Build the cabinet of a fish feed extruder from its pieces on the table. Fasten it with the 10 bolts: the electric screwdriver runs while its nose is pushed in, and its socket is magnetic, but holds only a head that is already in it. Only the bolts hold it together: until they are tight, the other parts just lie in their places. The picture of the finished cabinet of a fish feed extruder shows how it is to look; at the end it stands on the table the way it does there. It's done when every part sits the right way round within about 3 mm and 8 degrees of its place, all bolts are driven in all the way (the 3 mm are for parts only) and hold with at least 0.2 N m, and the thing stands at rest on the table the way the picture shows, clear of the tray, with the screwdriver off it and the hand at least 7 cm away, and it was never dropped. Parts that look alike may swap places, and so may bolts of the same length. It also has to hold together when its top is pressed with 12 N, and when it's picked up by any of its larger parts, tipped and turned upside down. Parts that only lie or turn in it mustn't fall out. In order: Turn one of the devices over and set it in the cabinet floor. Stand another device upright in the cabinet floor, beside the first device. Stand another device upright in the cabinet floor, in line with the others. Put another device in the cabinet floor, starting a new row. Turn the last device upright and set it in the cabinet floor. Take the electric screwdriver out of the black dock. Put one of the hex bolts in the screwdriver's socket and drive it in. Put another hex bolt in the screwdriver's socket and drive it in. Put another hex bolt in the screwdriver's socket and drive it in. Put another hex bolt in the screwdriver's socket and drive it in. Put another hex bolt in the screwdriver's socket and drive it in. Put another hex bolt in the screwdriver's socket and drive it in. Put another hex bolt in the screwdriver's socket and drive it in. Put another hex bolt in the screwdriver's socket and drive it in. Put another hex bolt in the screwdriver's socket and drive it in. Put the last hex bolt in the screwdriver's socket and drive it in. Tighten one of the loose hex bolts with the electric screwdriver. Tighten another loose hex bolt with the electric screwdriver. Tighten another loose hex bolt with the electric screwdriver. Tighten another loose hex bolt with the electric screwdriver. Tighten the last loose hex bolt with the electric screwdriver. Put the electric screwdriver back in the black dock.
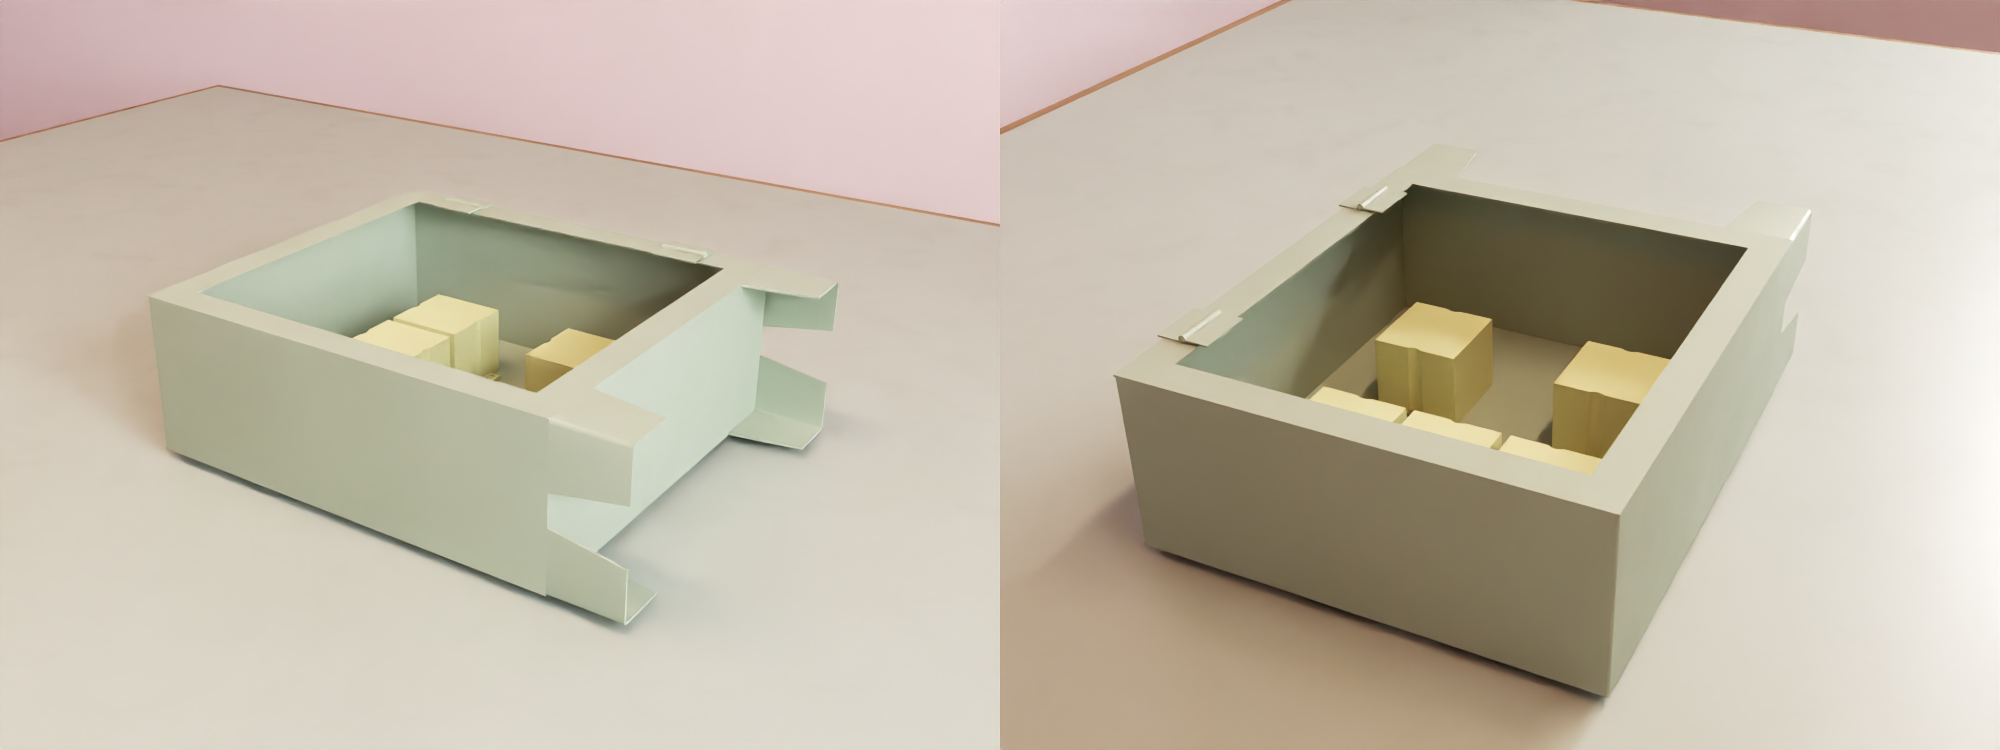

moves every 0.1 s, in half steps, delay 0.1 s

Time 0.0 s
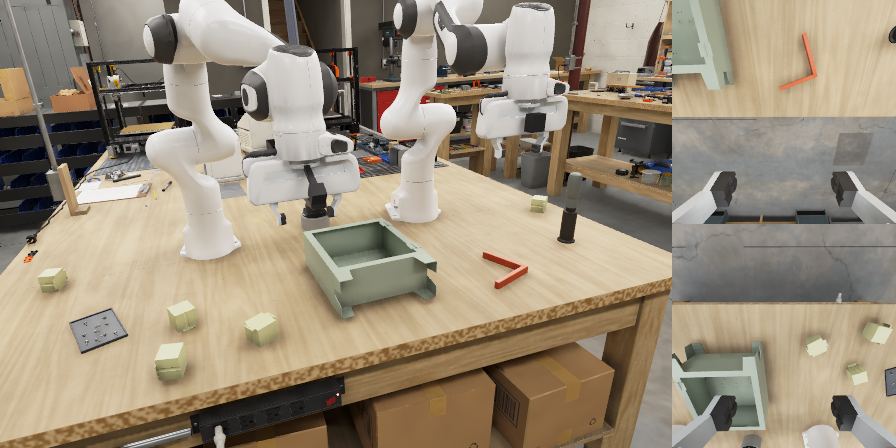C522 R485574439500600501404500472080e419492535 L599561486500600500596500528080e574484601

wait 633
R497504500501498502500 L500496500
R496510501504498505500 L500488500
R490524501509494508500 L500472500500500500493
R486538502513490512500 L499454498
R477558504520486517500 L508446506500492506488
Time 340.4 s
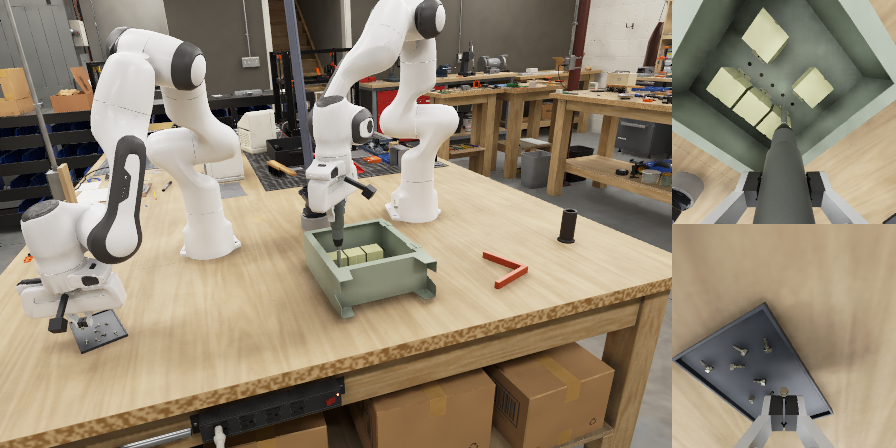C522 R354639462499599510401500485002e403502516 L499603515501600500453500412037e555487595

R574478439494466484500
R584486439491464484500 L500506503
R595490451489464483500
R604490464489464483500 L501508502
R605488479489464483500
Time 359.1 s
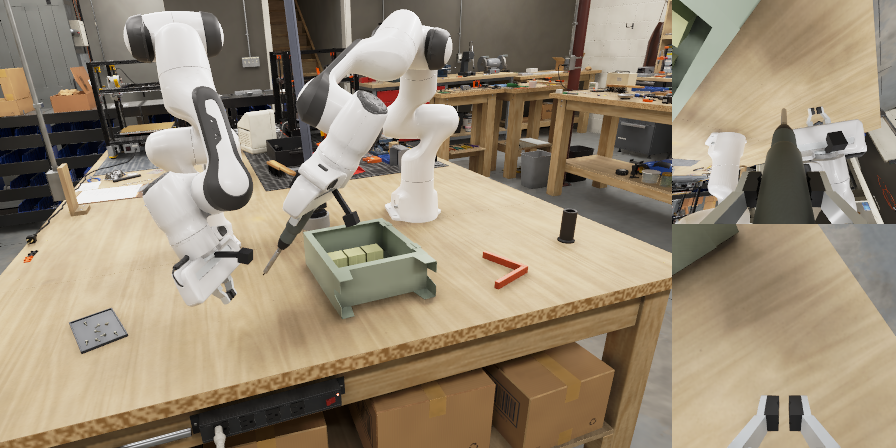C522 R438626459541591490472502404008e409491533 L479586473447584512463490408037e553502569

R463500479518544500500 L528468594495500473500
R457502474521552500500 L525470594495502473500
R454502471524558501500 L525470591495502473500
R452502468526562499500 L524470593495502473500
R450502469524562501500 L528468594495500473500
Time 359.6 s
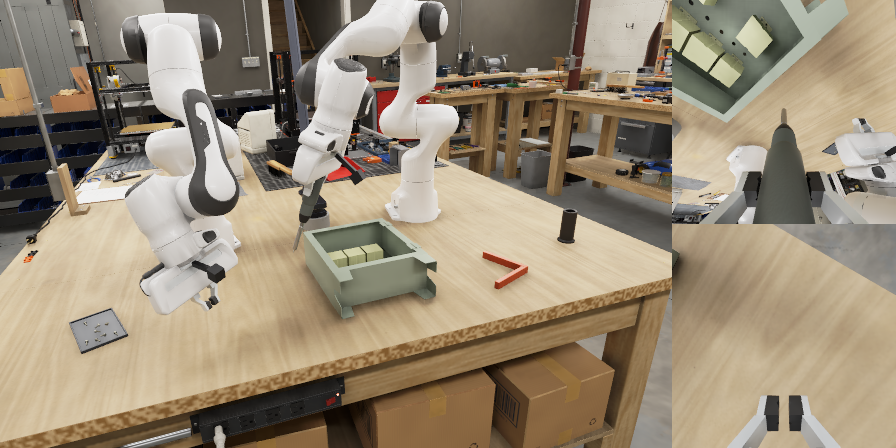C522 R428626453537593491435519426008e408492530 L486578498469595507461494408037e556488592

R447502474523562502500 L526464596495500473500
R440500482521562500500 L523464596495500473500
R436500489521564500500 L520476591495502473500
R435500492521564500500 L516496581496502477500
R437502493520562502500 L514522556499500483500
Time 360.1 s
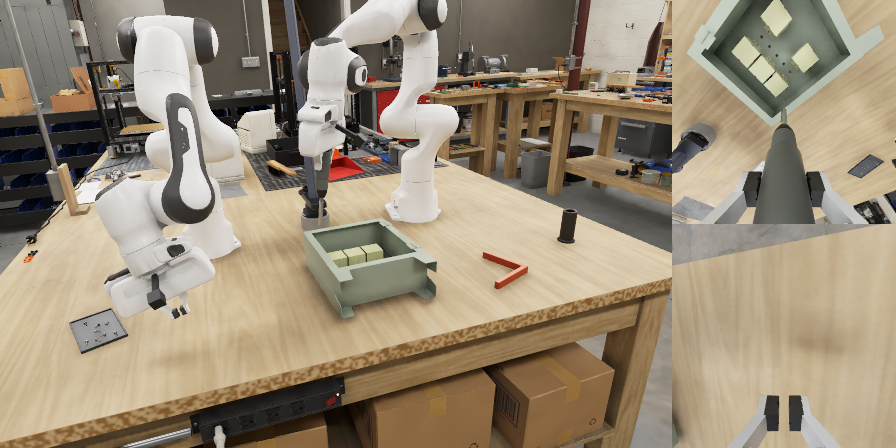C522 R413627447531595492406529480008e407494527 L492570523492600501460498408037e561482615

R434504493518564500500 L508550528499500490500
R434502493518564500500 L501564507
R431502496518564500500 L498564501
R432498500517564501500 L498548501
R430498507517564501500e500502497 L501534502
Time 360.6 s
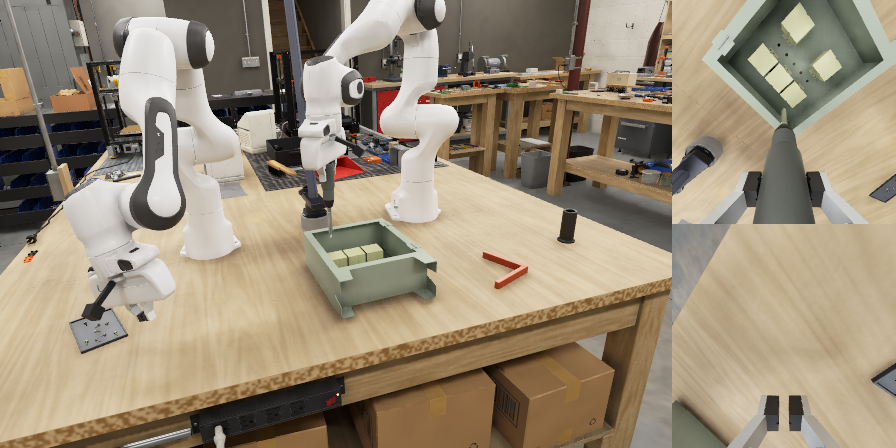C522 R396627445526596492413527542008e405495526 L494582530501600500460500408037e561482616

R431496509515564503500 L500518500
R428500511514564501500 L500506500
R429500513514564501500
R434502514514564501500
R439502518514564501500
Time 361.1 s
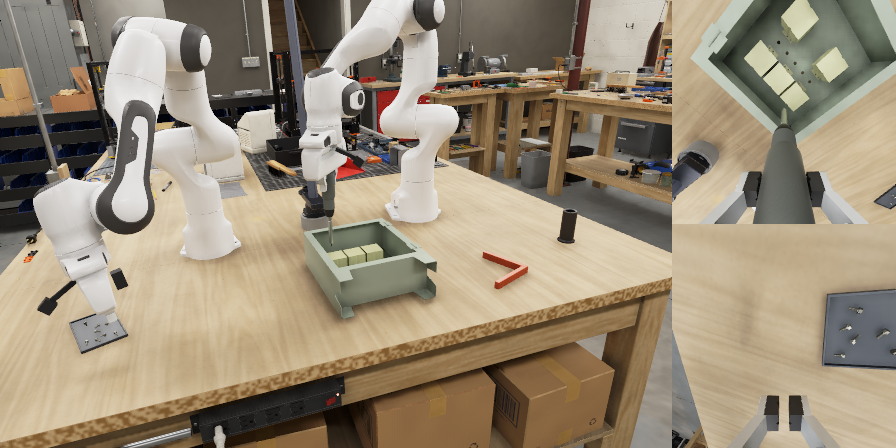C522 R377627448521598492454517587008e404495525 L494588530500600500460500408037e560482614

R440502525511566501500
R443502535510566502500
R449502546510564502500
R453502550510564502500
R456500550508566501500
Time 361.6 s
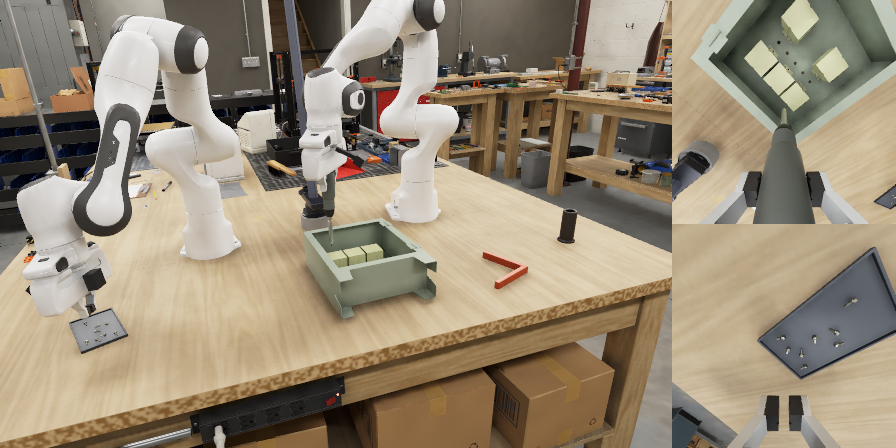C522 R362627456515599492513506599008e403495525 L494588530500600500460500408037e560482614

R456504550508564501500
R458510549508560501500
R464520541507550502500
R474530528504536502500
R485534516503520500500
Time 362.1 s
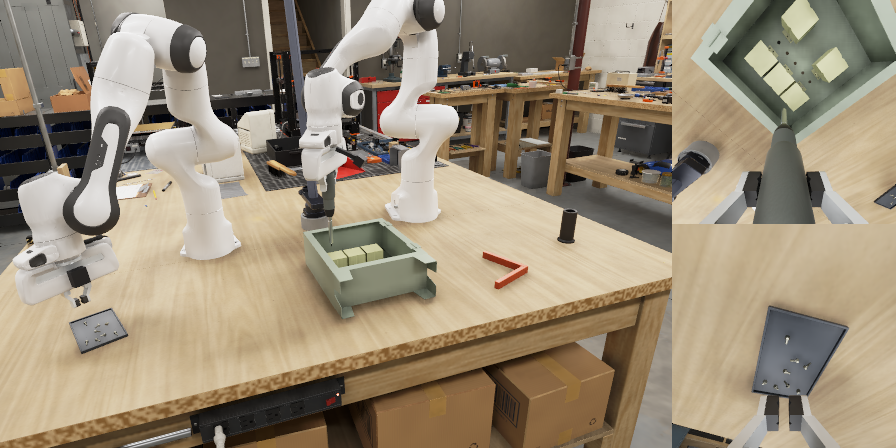C522 R351629468510599492564500577008e402494526 L494588530500600500460500408037e560482614

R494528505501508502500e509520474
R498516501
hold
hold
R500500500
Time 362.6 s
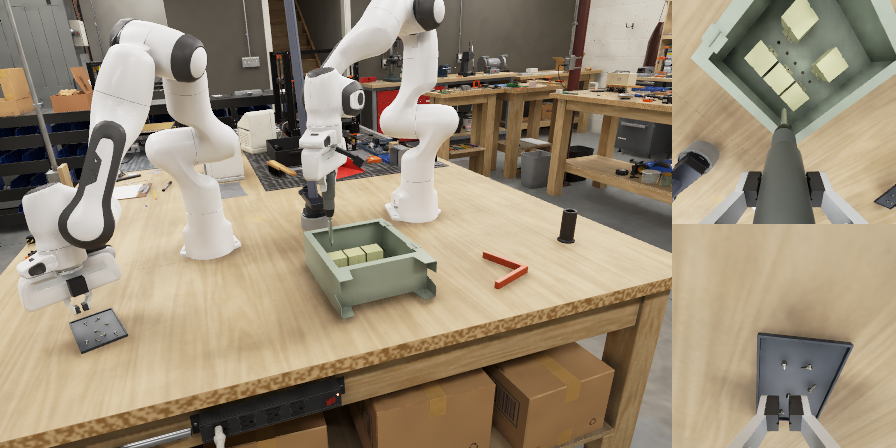C522 R349635470508599492571500570008e403498520 L494588530501600500460500409037e560482614

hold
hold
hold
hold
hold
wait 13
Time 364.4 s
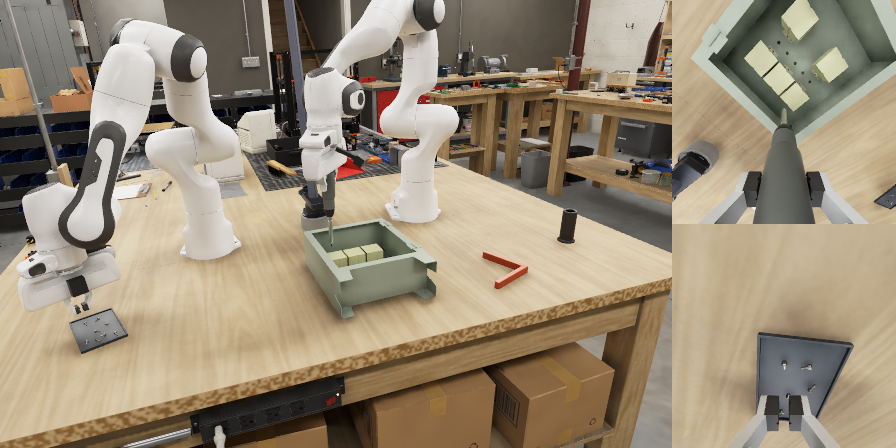C522 R349635470508599492571500570008e403498520 L494588530500600500460500408037e560482614

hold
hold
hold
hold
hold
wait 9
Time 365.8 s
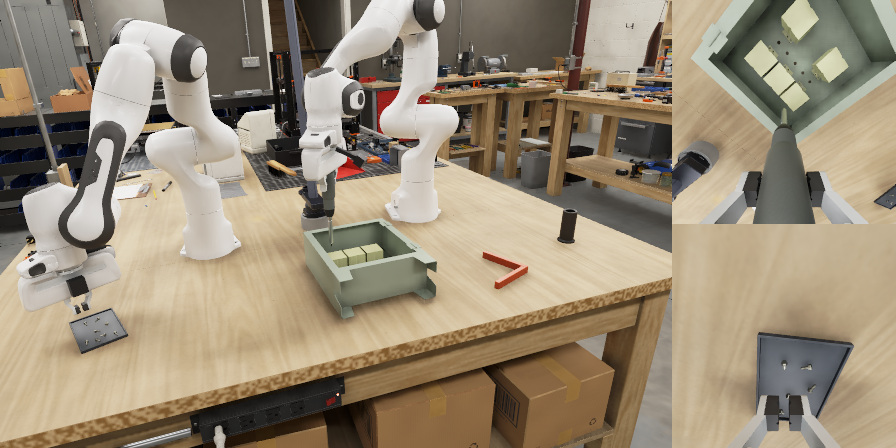C522 R349635470508599492571500570008e403498520 L494588530500600500460500408037e560482614

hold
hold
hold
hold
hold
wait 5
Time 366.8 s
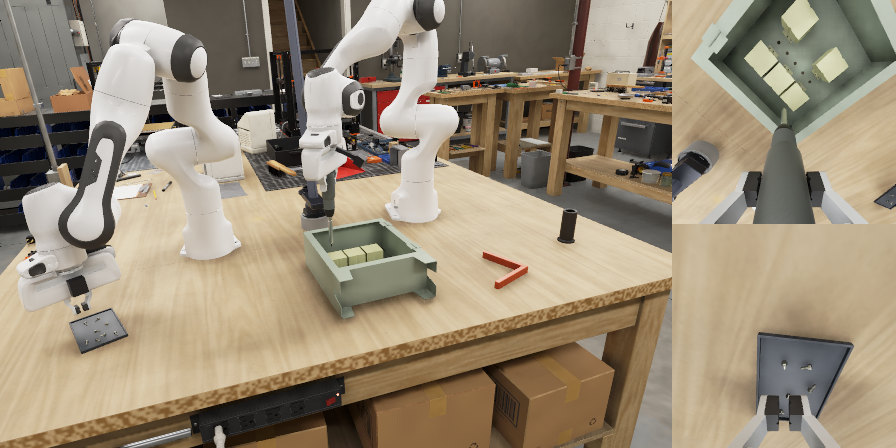C522 R349635470508599492571500570008e403498520 L494588530500600500460500408037e560482614

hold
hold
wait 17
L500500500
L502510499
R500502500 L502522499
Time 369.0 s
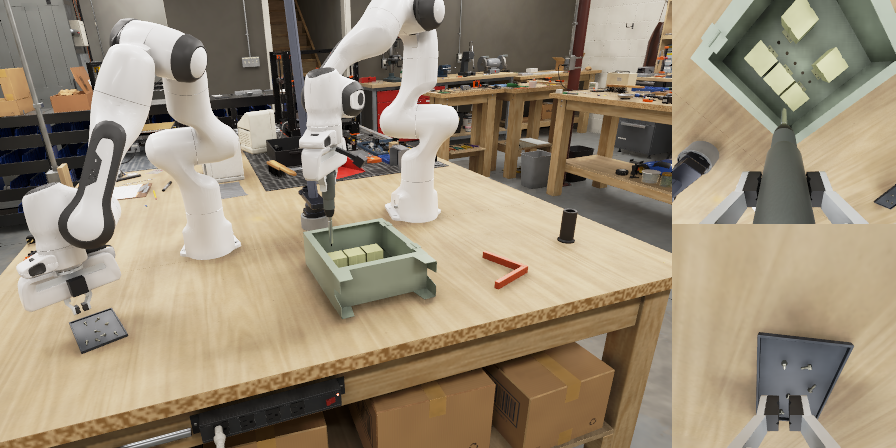C522 R349635470508599492571500570008e403498520 L494588530500600500460500408037e560482613

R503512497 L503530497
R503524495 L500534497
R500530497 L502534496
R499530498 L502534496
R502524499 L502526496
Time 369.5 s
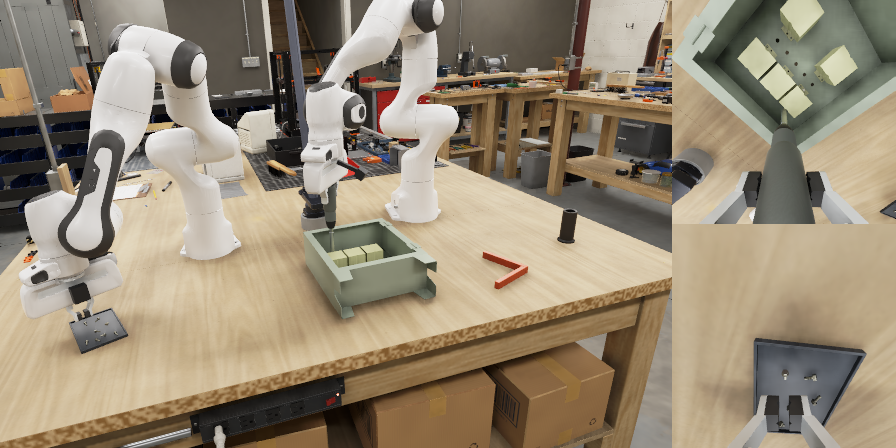C522 R349640470508599492571500570008e403501517 L494597530500600500460500409037e558483608

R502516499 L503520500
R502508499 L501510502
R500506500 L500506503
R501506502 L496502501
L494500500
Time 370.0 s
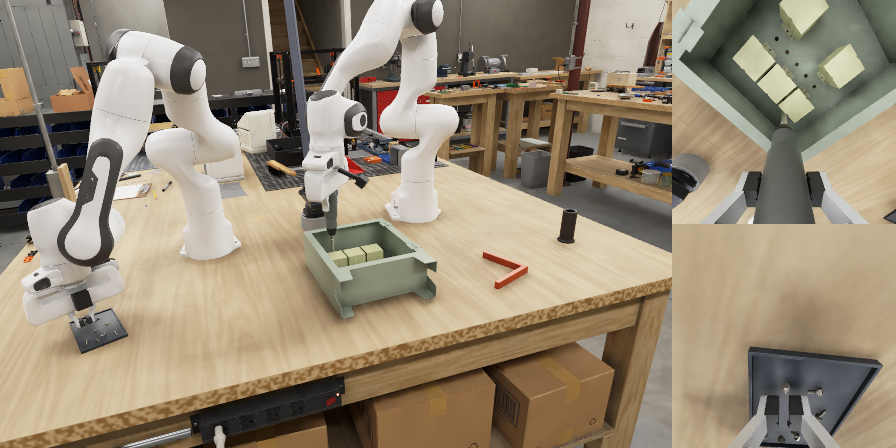C522 R349644469508599492571500570008e403504513 L495601530500600500460500408037e557484605

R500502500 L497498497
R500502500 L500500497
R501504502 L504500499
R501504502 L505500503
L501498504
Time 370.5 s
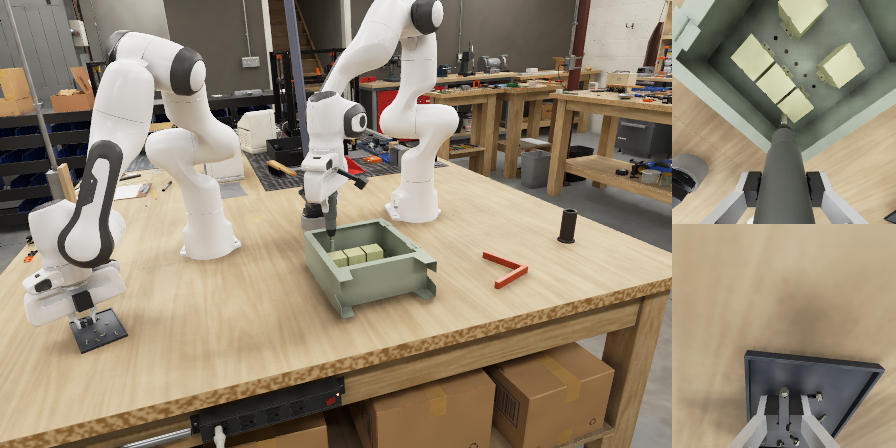C522 R349645470508599492571500570008e403505513 L495602529500600500460500409037e556484604

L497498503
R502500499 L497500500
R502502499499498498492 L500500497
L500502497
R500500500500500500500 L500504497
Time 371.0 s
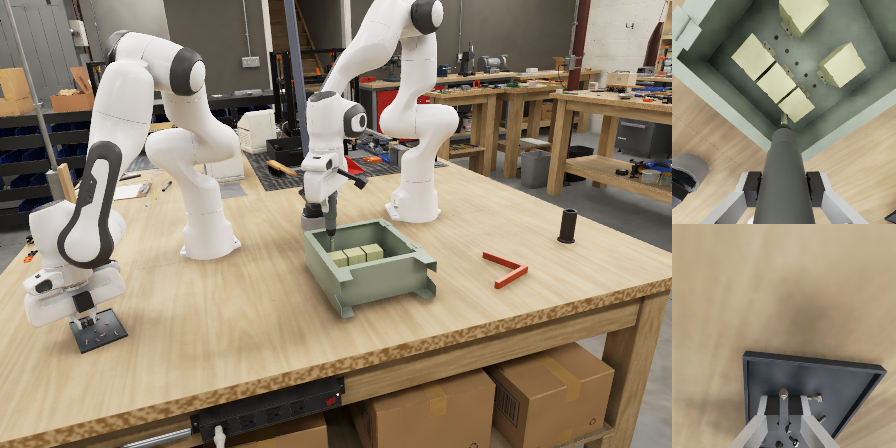C522 R350645470508599492571500571002e403505513 L494602530500600500460500409037e556484604

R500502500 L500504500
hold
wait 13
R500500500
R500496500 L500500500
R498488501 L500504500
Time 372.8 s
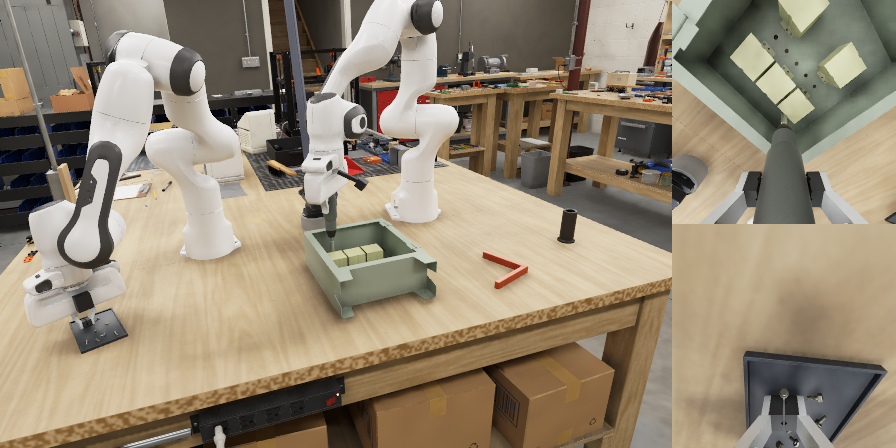C522 R350645469508599492571500571002e403505513 L494602530500600500460500409037e556484604

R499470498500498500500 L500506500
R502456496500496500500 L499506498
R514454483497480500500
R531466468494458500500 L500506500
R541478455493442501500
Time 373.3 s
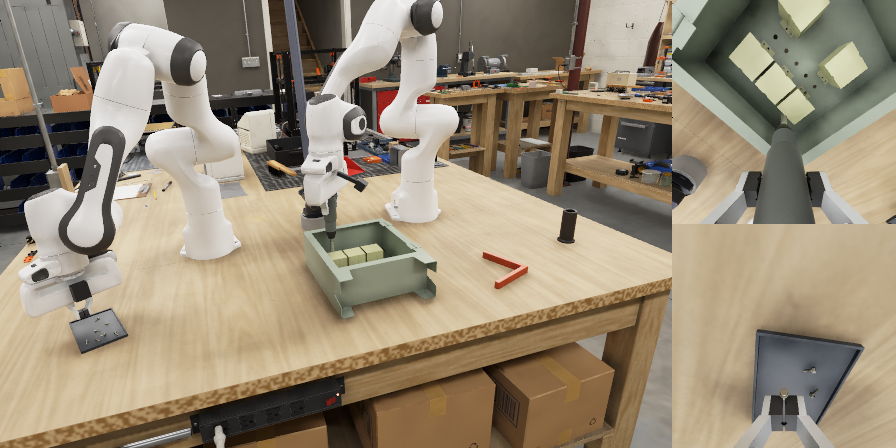C522 R350637468509599491566500575002e403499519 L494603529501600500460501409037e556484603

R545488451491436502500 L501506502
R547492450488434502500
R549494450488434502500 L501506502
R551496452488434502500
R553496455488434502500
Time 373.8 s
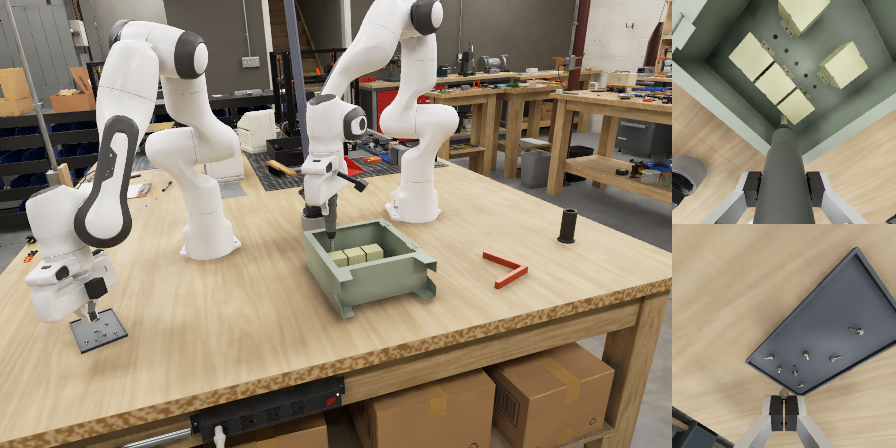C522 R362633456513599489513509599002e403498521 L494603529501600500460500409037e556484603

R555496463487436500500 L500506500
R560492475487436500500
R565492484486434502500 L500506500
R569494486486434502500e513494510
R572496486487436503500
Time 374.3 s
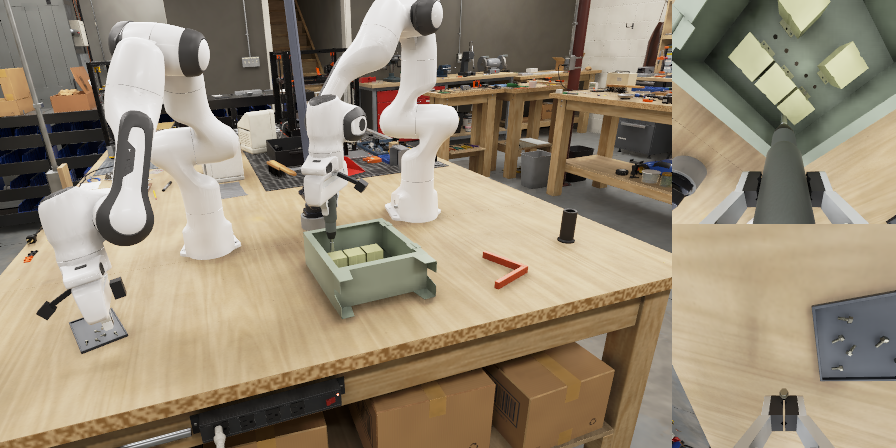C522 R378632447518598488453520586002e404497522 L494604529501600500460501409037e556484603

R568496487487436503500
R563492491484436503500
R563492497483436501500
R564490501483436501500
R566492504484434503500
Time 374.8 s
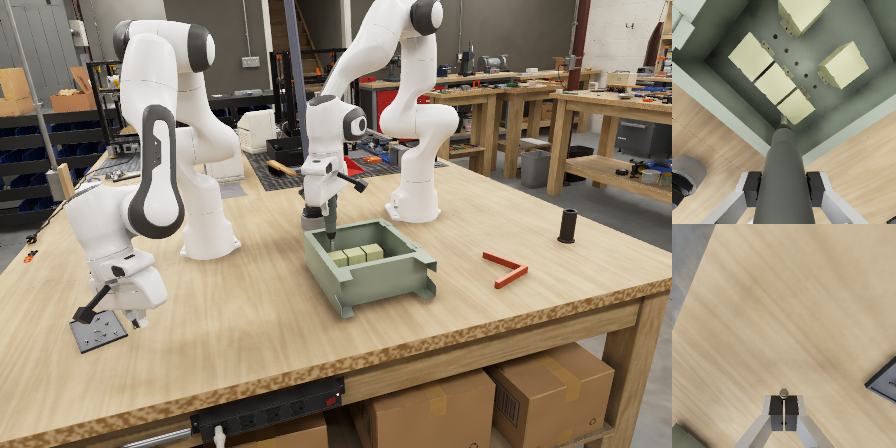C522 R396630444523596486413527541002e406496524 L494604529501600500460501409037e556484603

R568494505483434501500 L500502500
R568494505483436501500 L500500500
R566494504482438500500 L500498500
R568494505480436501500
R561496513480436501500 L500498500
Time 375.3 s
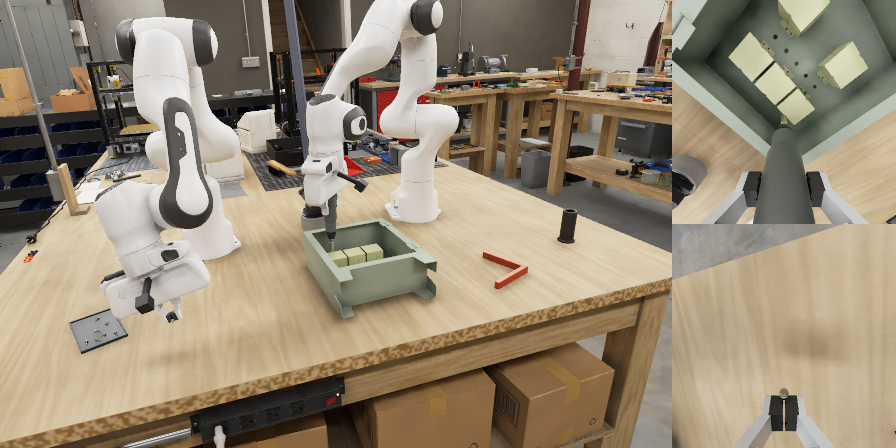C522 R414628446530595487406527479002e407495526 L494603529501600500460501409037e556484603

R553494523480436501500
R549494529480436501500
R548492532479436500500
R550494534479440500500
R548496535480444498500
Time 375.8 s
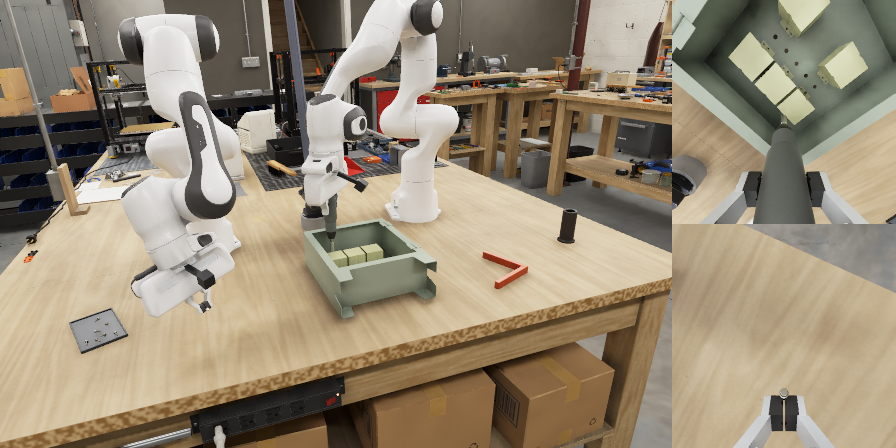C522 R428627452536593488436515425002e407493529 L494603529501600500460500409037e556484603

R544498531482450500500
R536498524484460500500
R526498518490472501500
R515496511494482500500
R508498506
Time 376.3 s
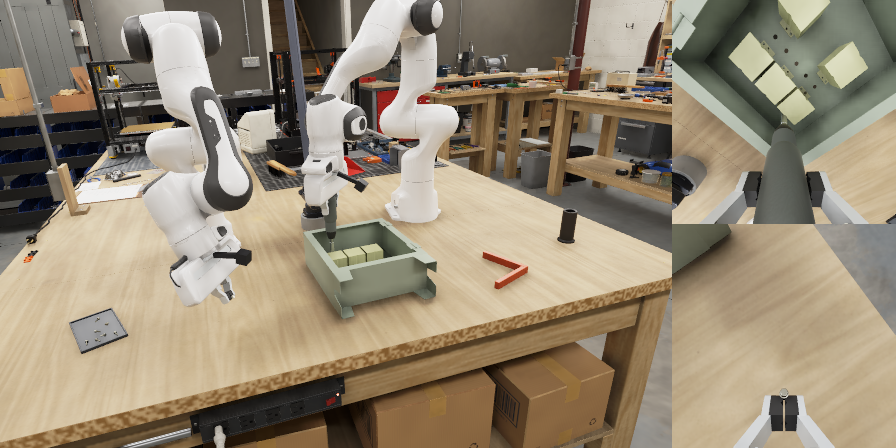C522 R438626459540591489472501404002e408491532 L494603529501600500460500409037e556484603

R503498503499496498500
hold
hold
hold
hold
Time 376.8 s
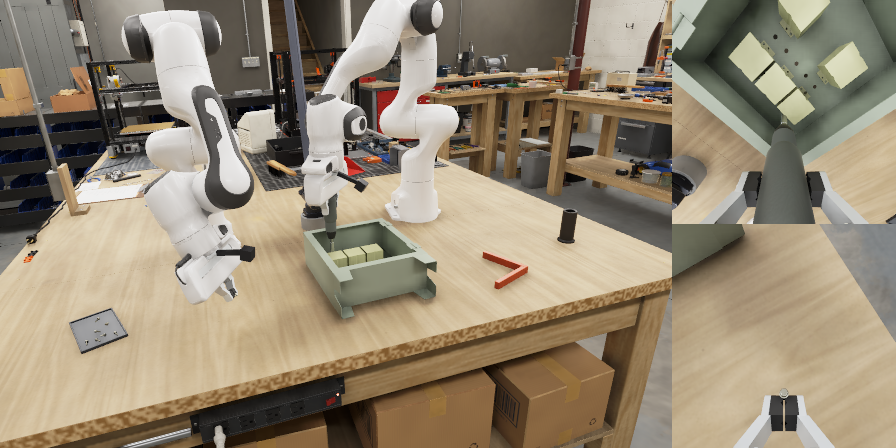C522 R439625460542590490476500403002e408491533 L494603529501600500460500409037e556484603

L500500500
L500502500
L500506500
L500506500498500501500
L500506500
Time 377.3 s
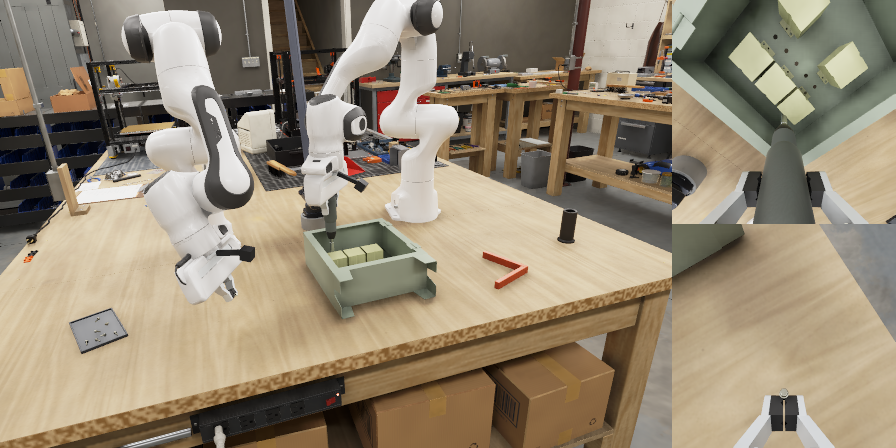C522 R439625460541590490476500403002e408491533 L494604529501600500460501409037e556484603

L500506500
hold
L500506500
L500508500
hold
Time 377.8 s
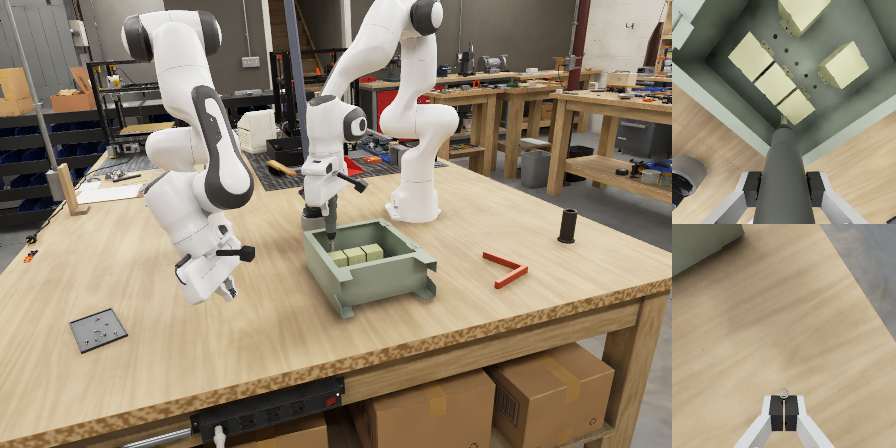C522 R439625460541590490476500403002e408491533 L494604529501600500460501409037e556484602

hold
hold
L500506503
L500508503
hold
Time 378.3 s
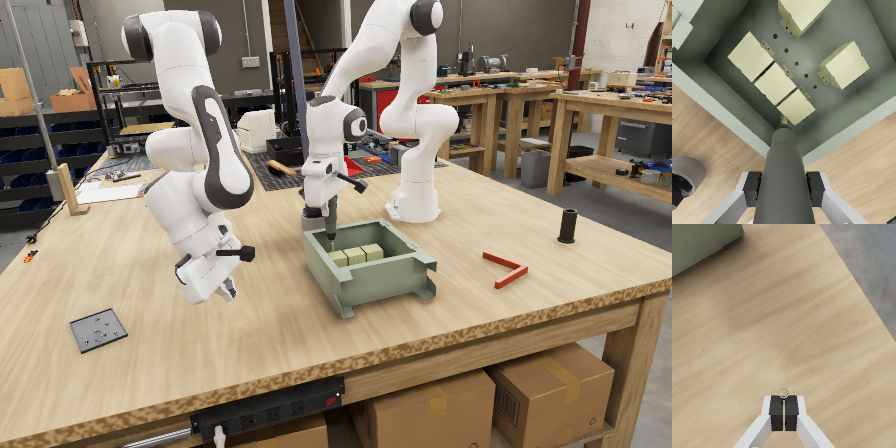C522 R439625460541590490476500403002e408491533 L494604529501600500460500408037e556484602

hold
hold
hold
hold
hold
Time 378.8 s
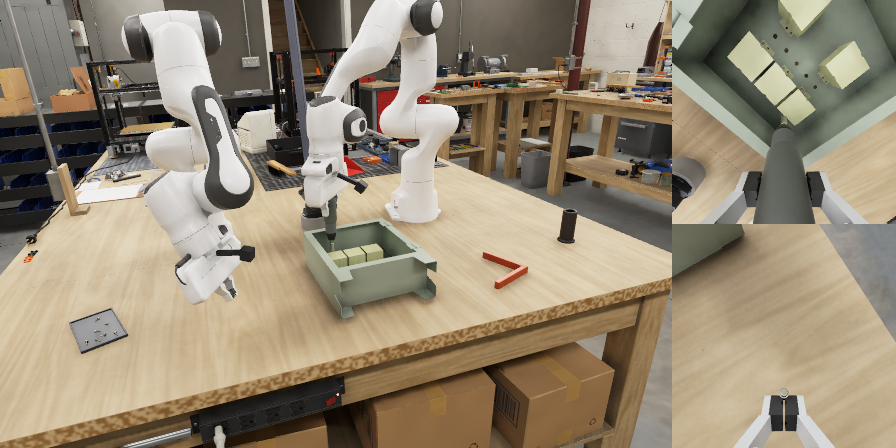C522 R439625460541590490476500403002e408491533 L494604529501600500460500409037e556484602

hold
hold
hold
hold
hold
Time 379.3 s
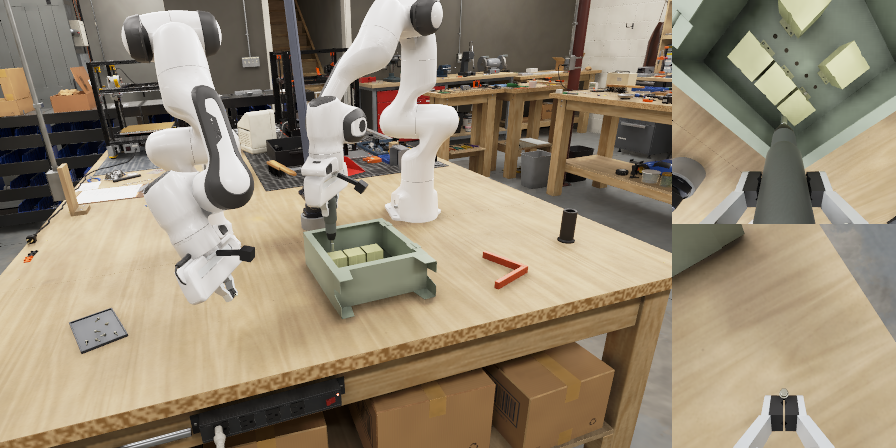C522 R439625460541590490476500403002e408491533 L494604530501600500460500409037e556484602

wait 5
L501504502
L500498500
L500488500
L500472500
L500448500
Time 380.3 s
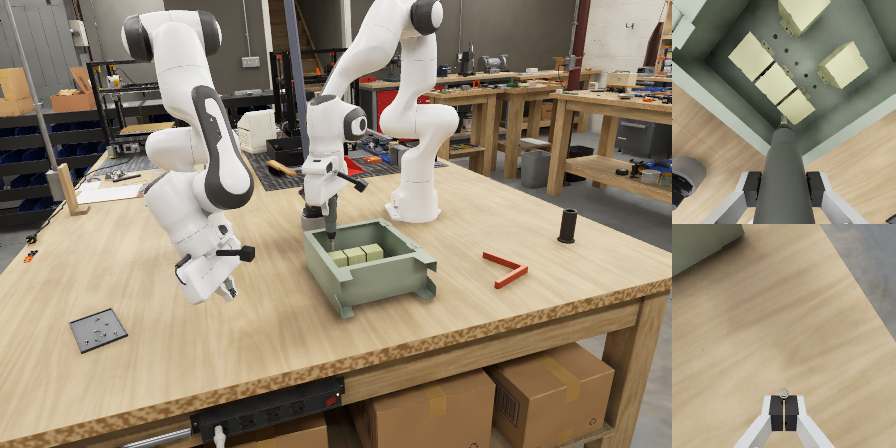C522 R439625460541590490476500403002e408491533 L494603530500600500460500409037e556484603

L498428501
L498414501
L500404500
L499402493
L496410474502500506500
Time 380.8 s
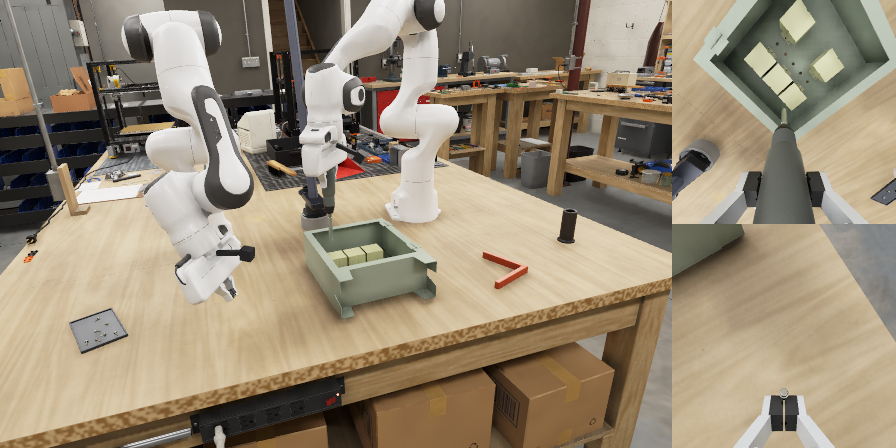C522 R439625460542590490476500403002e408491533 L494582530500600499460499409037e560482615

L491426450503502513500
L489462423507502520500
L488496408508502525500
L487516404508502528500
L482518405503502529500
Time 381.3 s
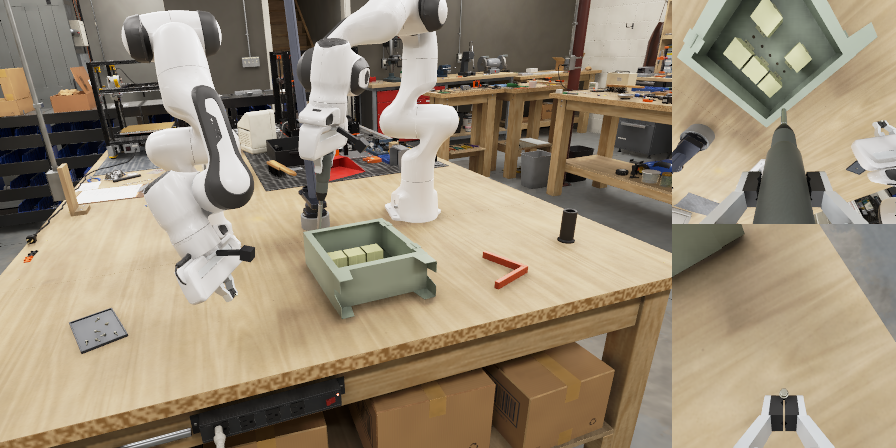C522 R439625460541590490476500403002e408491533 L492572513485599505458498409037e560483609

L482520402503502529500
L481520401503502529500
L479518398503502529500
L479518398503502529500e481546413
L481518398506500529500
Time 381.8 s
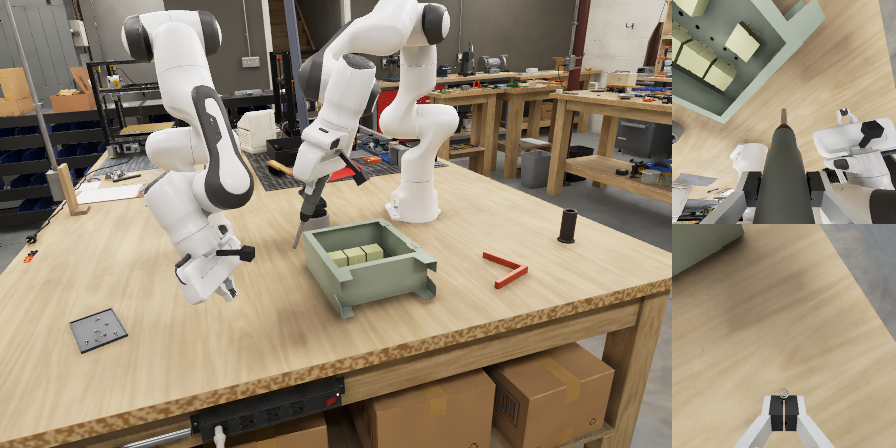C522 R439625460541590490476500403002e408491533 L486576487461592510457491410037e556490586

L483518399506500529500
L482520402505500530500
L479522405503502529500
L477522412502502527500
L473524425502500524500
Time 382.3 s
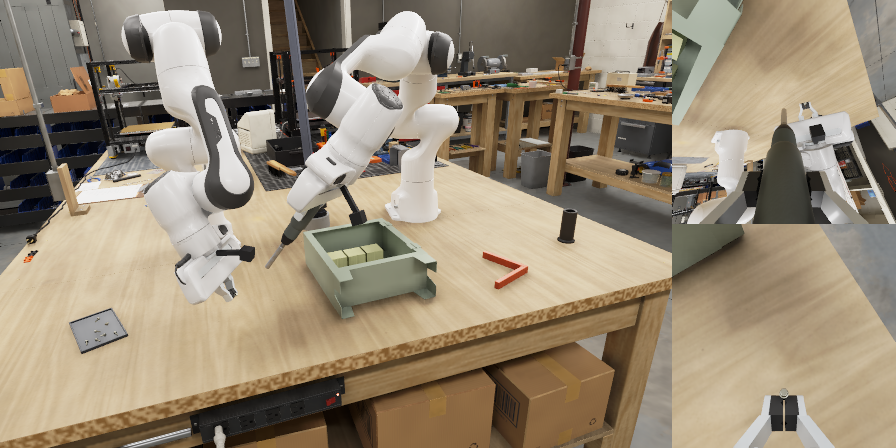C522 R439625460541590490476500403002e408491533 L481582461440579515457485411037e554507563

L470526449503498519500
L471530472502500512500
L474522491
L483514499500498503500
hold
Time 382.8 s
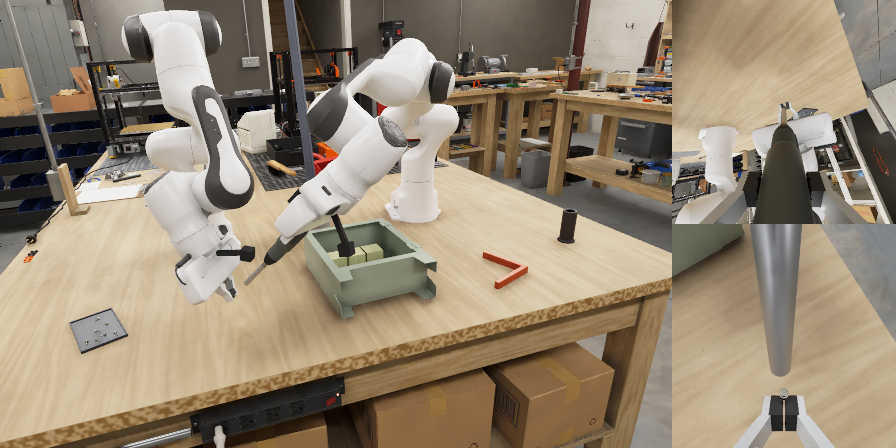C522 R439625460541590490476500403002e408491533 L475589451432571517459482411037e552523552

hold
hold
hold
L500500500
hold
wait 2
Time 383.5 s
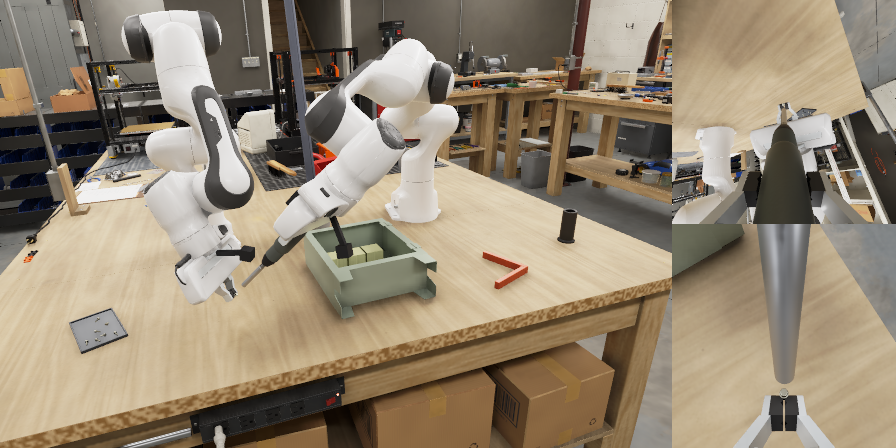C522 R439625460541590490476500403002e408491533 L474589451432571516460482410037e552523552

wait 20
L498500501
L496502501503498500500
L493508501506496500500
L487518503509492498500
L485522504509490498500
L484518506507492499500
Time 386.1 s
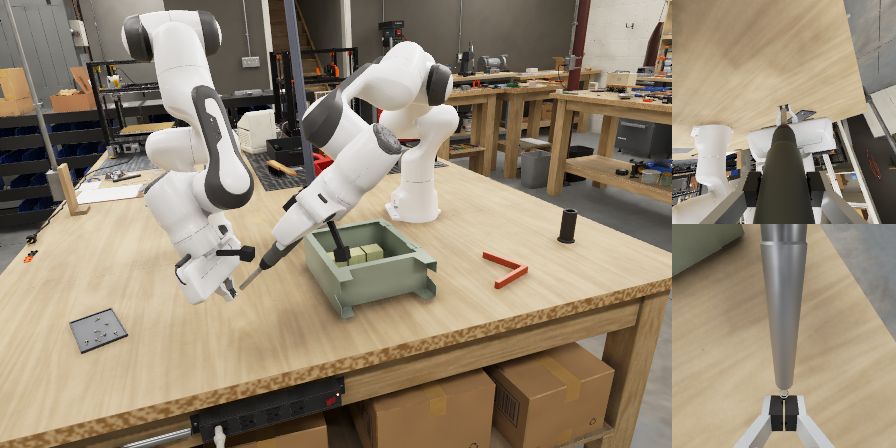C522 R439625460541590490476500403002e408491533 L472592452432571517463486408037e551525551

L490512501504494499500
L493506501
L496502501
hold
hold
L502500499
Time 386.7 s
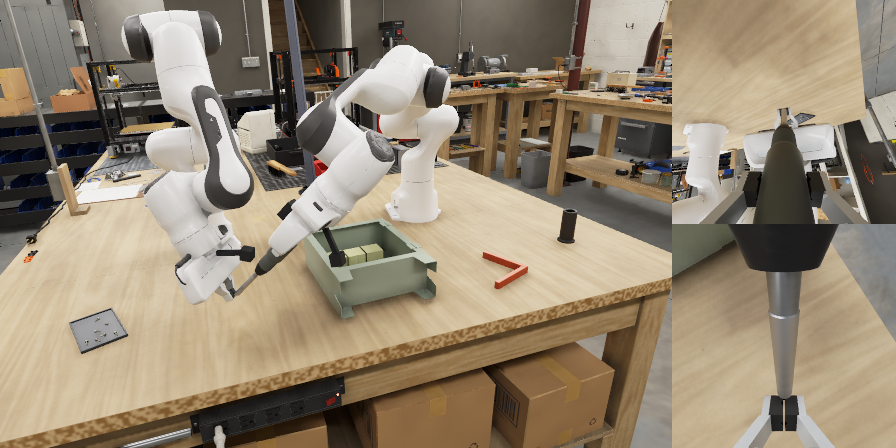C522 R439625460541590490476500403002e408491533 L470595453432571516467489406037e549526551

L502502499
L501502502
L501500504
L497496503
L496496498
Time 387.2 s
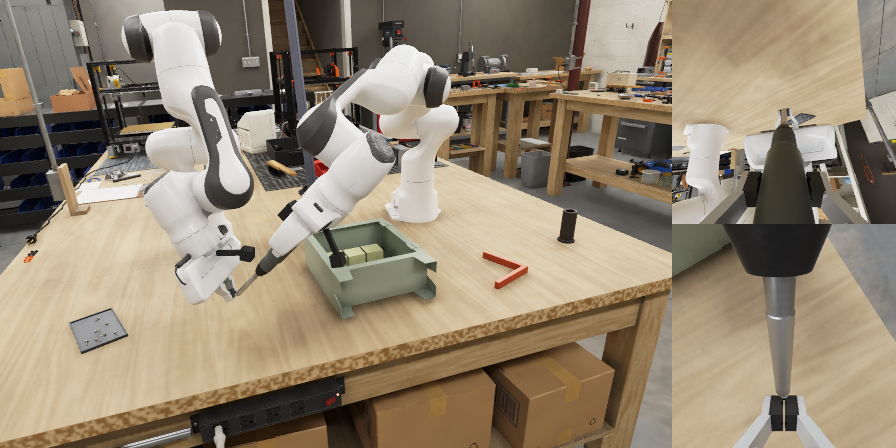C522 R439625460541590490476500403002e408491533 L470595453432571516467489406037e549526551

L496498495
L500502497501500502500
hold
L501500502
L498496504
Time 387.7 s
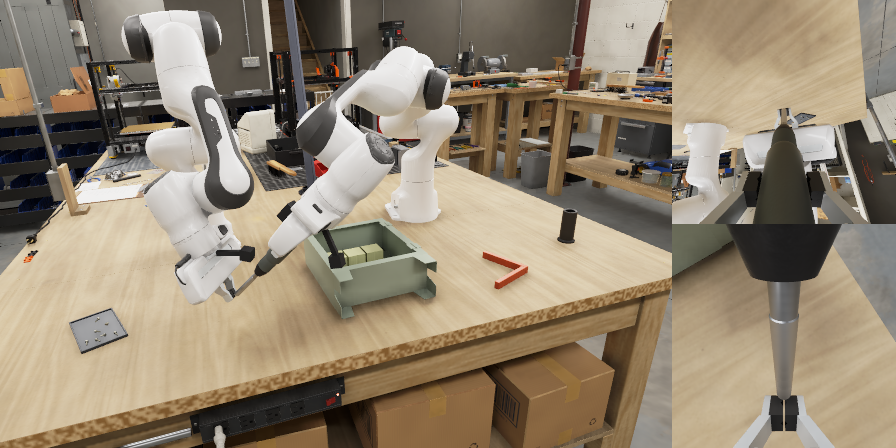C522 R439625460541590490476500403002e408491533 L470595453432571517466490406037e549527551

R500498500 L495494504
L497496500
L497500497503498500500
L499504498513488500500
L498502501519480497500
